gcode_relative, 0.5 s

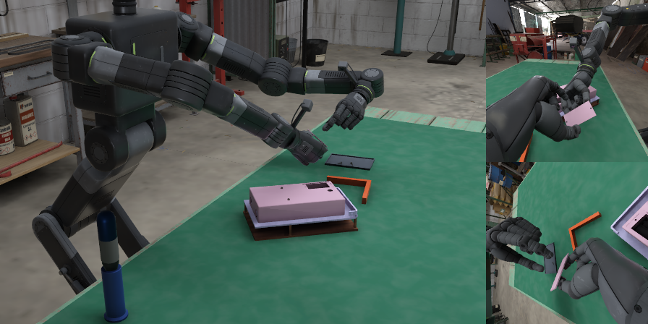R 475 227 155, -31 94 -17, 77 14 -62, 14, tips 15 27 124, 15 67 125, 6 45 63, -10 43 56, -22 41 51. L 500 256 192, -50 -51 -70, -43 85 -31, 36, tips 15 -11 124, 15 -80 126, 6 -43 74, -10 -41 66, -21 -39 60. Base. Camera 1081 -1256 719, -46 81 -37, 87 49 -1

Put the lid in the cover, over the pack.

T1 G91 G1 X0.0 Y0.0 Z0.0 A0.0 B0.0 C0.0 S0.1
T2 G91 G1 X0.0 Y0.0 Z0.0 A0.0 B0.0 C0.0 S0.4
T2 M100 (thumb) 0.9 -13.8 -2.6
T2 M100 (index) 1.6 14.1 -3.3
T2 M100 (middle) 0.0 0.1 -1.7
T2 M100 (ring) 0.0 0.0 -2.6
T2 M100 (little) 0.3 -0.1 -1.6
